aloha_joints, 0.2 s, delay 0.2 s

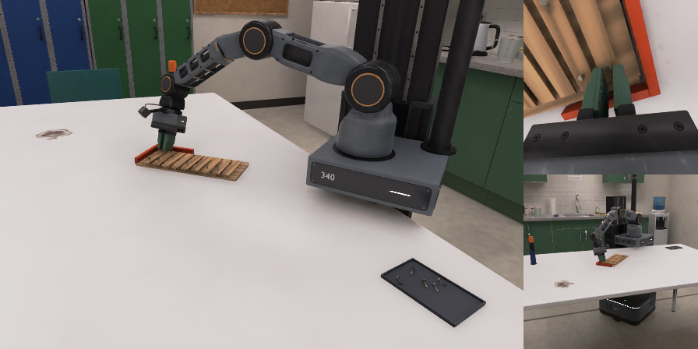R joints 88 68 57 23 58 -103, 139 -600 30, 33 1 -94, 3 -100 0, 10. Torso joints 480. Base. Camera 1028 218 469, -81 -43 -41, -48 88 3
[1.543, 1.187, 0.986, 0.402, 1.007, -1.797, 0.11, 0.480, 0.000, 0.000, 0.000]

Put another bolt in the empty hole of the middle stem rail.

[1.543, 1.154, 1.005, 0.399, 1.020, -1.791, 0.11, 0.480, 0.000, 0.000, 0.000]
